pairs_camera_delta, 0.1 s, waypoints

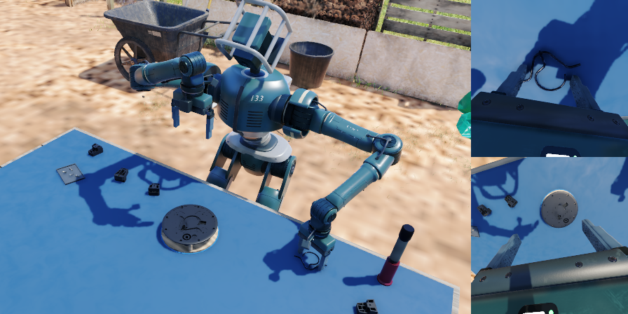R -134 -88 1173, -7 82 57, 87 33 -36, 110. L 249 332 1245, -7 82 57, -63 -48 61, 78. Base. Camera 980, 7 -82 -57

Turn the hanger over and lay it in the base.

R: position x=+0 y=+0 z=+0 | L: position x=+0 y=+1 z=+1 rotation rx=+0.0 ry=-0.2 rz=-0.2 | base forward=+0 left=+1 turn_left=+0.0
